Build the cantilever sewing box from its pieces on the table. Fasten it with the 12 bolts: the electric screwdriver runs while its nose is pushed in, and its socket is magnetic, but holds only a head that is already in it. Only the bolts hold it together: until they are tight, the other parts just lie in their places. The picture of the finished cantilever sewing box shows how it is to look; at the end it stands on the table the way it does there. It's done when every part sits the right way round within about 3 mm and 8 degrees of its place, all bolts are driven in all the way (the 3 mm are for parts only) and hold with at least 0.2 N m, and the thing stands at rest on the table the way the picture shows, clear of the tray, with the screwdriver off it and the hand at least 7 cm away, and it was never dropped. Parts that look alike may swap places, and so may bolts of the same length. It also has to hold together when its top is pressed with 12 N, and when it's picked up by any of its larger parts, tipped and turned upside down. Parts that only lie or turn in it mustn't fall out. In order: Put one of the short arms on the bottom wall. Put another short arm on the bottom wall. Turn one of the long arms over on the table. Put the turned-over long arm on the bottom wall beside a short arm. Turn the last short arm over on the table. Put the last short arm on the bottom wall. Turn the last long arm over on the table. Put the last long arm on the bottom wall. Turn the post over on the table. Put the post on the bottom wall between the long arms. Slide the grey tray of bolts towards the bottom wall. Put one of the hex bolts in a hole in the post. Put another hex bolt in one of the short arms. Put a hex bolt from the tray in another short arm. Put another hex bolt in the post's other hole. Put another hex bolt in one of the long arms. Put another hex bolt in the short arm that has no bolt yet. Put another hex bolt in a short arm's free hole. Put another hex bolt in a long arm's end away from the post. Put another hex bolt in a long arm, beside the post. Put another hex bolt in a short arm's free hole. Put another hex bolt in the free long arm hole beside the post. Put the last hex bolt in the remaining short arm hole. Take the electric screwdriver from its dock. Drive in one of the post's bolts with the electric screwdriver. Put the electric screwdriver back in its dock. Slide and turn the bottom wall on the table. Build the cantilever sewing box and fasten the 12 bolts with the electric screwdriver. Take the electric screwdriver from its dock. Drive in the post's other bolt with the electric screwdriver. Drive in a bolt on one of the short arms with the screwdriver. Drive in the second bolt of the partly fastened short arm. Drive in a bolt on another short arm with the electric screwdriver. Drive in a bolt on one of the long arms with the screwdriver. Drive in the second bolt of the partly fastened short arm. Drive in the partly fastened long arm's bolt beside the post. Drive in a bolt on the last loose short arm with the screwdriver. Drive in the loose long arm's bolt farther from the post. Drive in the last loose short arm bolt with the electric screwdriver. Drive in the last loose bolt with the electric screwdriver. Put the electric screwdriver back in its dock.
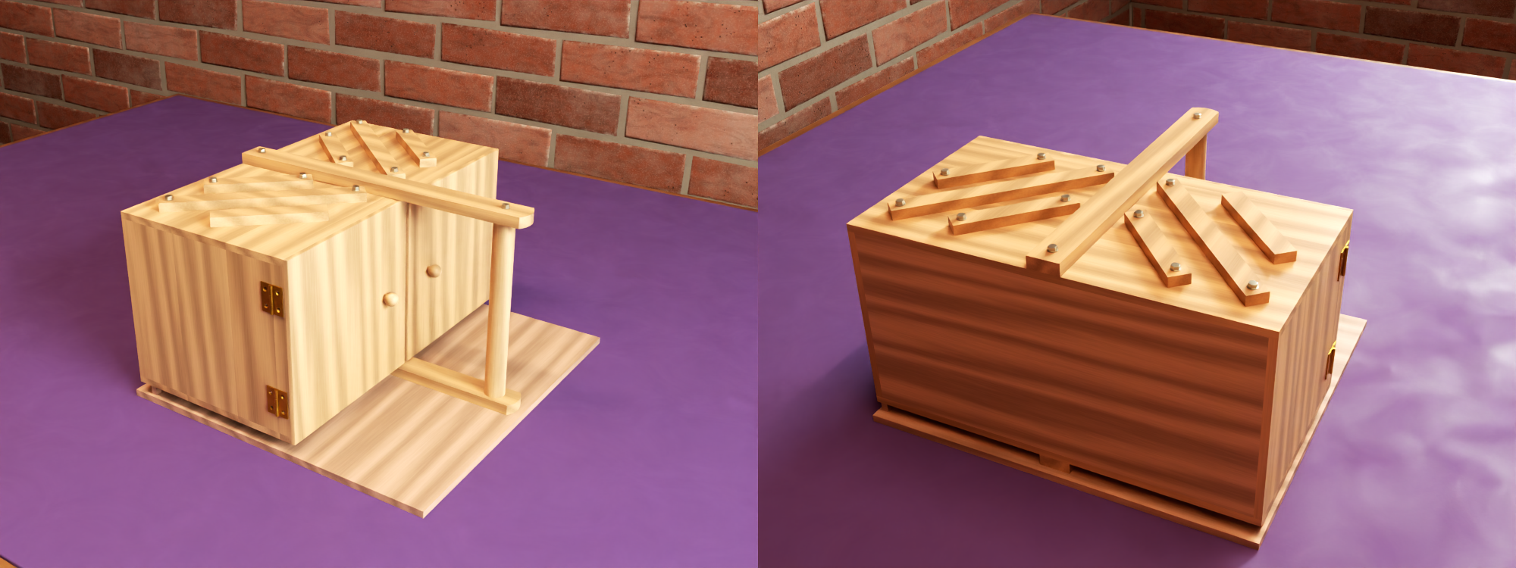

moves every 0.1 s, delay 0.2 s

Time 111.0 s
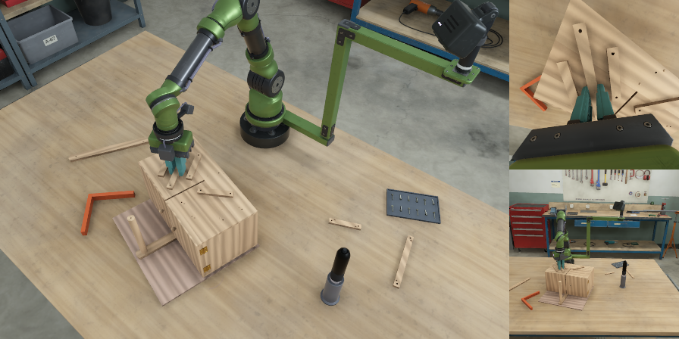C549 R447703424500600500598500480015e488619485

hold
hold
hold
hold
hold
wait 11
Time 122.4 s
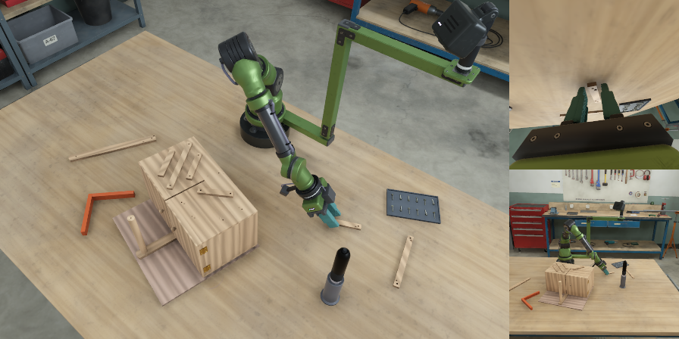C549 R553744414556582486525500597027e487636456

hold
hold
R500500500500499500497
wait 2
R500500500500500500508
R500500500500500500497
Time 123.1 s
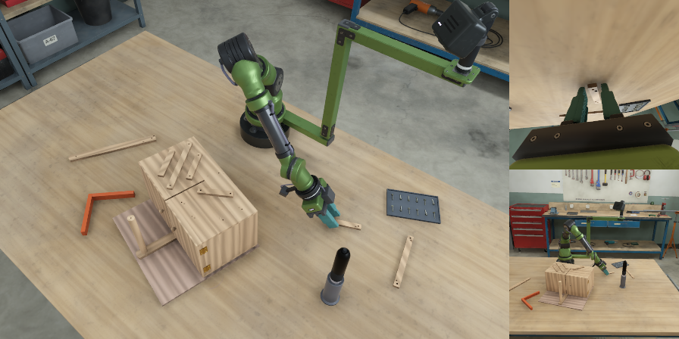C549 R553744414556582486524500597024e487636456

hold
hold
hold
R500500500500501500497
hold
R500500500500500500497
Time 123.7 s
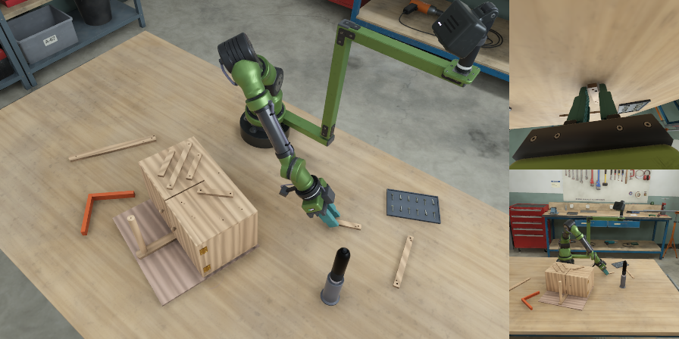C549 R553744414556582486525500597018e487636456

hold
R500500500500500500497
hold
hold
R500500500500500500496
R500500500500500500508
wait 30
R500498500
R500495500
R500488500500500501500
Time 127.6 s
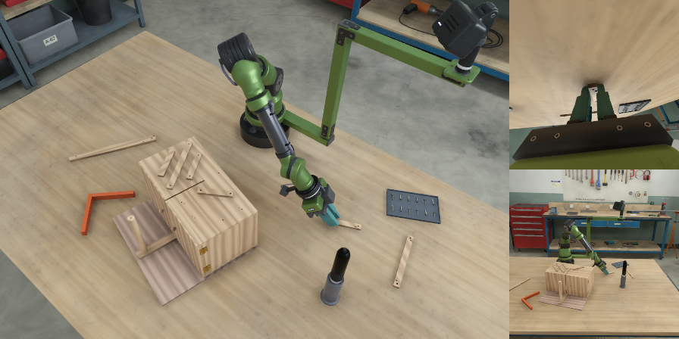C549 R553744414556582486525500597015e487636456

R499481500501499503500
R497473501502499508500
R495466502503500512500
R492462502505500518500
R488462503507500523500
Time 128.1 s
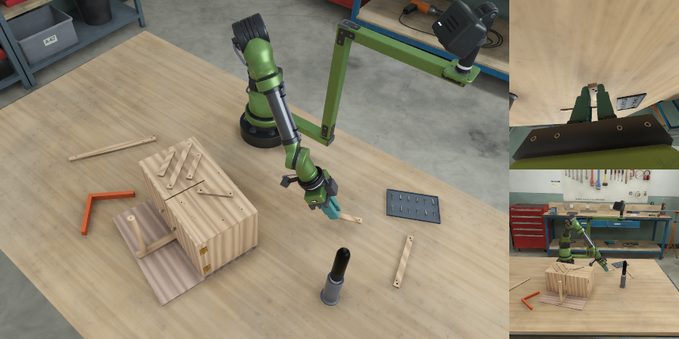C549 R552732414547588488525500597015e499625468

R484467503507500526500
R480474503507500528500
R477480504507500529500
R476485505507500528500
R475492505507500528500e511508485
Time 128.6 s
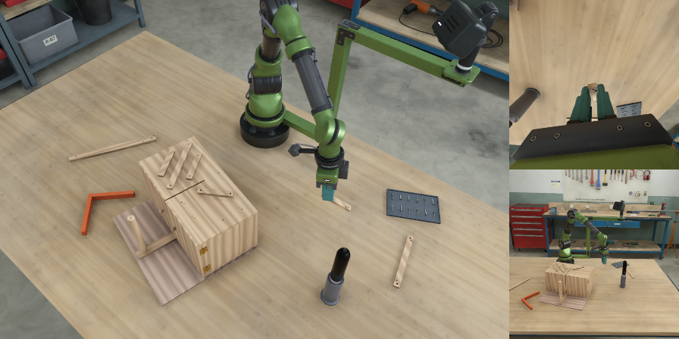C549 R544716416507600499525500597015e510620478

R475498505508500528500e508511478
R475502506508500528500e508514474
R475505506507500528500e509517473
R476508506507500528500e509520471
R477510506508500528500e512523470
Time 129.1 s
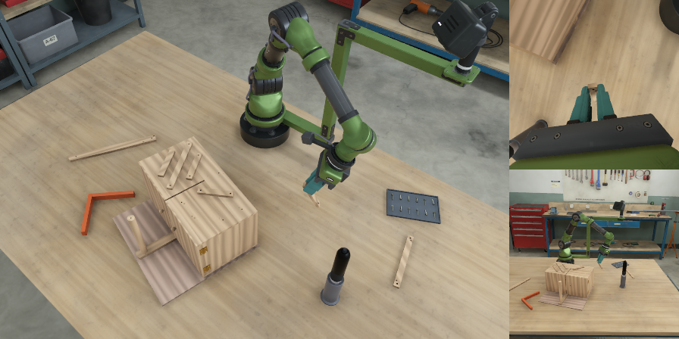C549 R530713419456589512525500597015e516624470

R478512506508500528500e514527469
R480513504507500528500e514531469
R483514503507499527500e515536469
R486515503507499526500e520537474
R490517502506500523500
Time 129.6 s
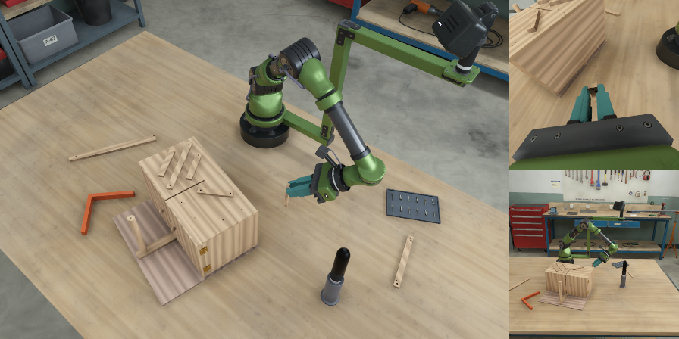C549 R519719422418553522525500597015e522638454

R494518501504500517500
R501518499501500506500
R508517497499500495500
R513514496496500485500
R517511496494500478500
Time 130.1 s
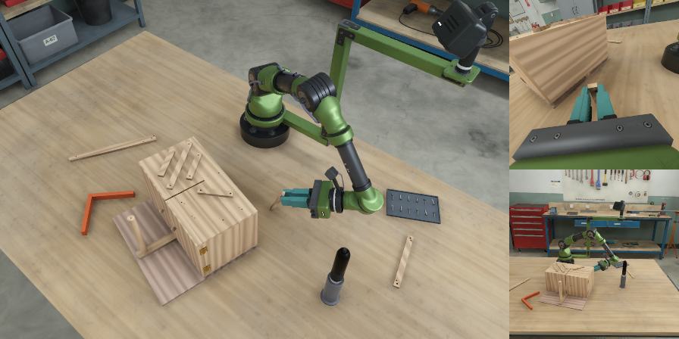C549 R517729422407529524525500597015e532655444

R518511496493500473500e463484498
R519511495493500472500
R517511496493500472500
R516511497493500472500
R514512497493500472500e455490504
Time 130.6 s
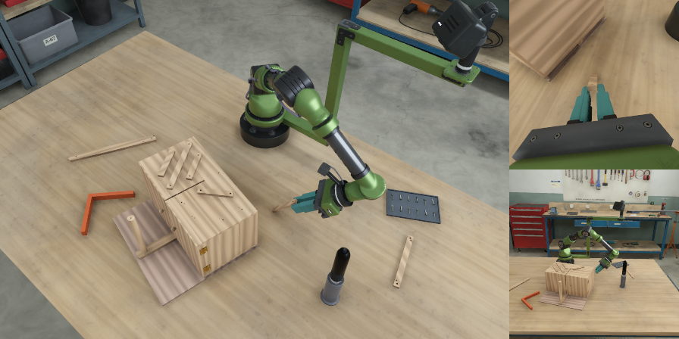C549 R526736419430570518525500597015e515648443

R513512497493500472500
R510512497493500472500
R508513498493500473500
R506512498494500475500
R504511499495500478500e458507508
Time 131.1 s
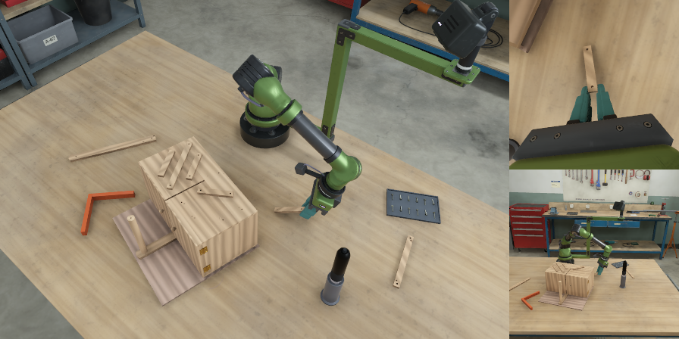C549 R533742418474596506525500597015e491644447

R502508499496500484500
R501505500497500490500
hold
R500501500500500499500
hold
